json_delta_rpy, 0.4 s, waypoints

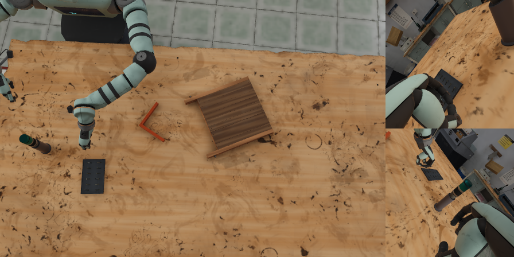R 567 -201 174, 0 1 -100, 94 34 0, 21, tips 14 16 90, 14 63 91, 5 37 63. L 725 92 65, -3 1 -100, -99 13 3, 0, tips 15 -29 88, 17 -43 87, 5 -36 59. Base. Camera 1000 538 1466, -25 -1 -97, -6 100 1

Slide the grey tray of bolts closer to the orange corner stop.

{"right": {"position": {"x": 0.0, "y": -0.1, "z": -0.1}, "grip": 0.27, "thumb": {"thumb_x": -0.1, "thumb_y": 0.3, "thumb_z": -0.4}, "index": {"index_x": 0.0, "index_y": 0.1, "index_z": 0.0}, "middle": {"middle_x": 0.0, "middle_y": 0.0, "middle_z": 0.1}}, "left": {"position": {"x": 37.0, "y": 14.0, "z": -8.7}, "rotation": {"roll": -0.4, "pitch": -1.5, "yaw": 10.3}, "grip": 0.04, "thumb": {"thumb_x": -0.2, "thumb_y": 1.7, "thumb_z": 2.7}, "index": {"index_x": -2.2, "index_y": -8.4, "index_z": 4.7}, "middle": {"middle_x": 0.0, "middle_y": 0.0, "middle_z": 2.5}}, "base": {"forward": 0.0, "left": 0.1, "turn_left": 0.0}}
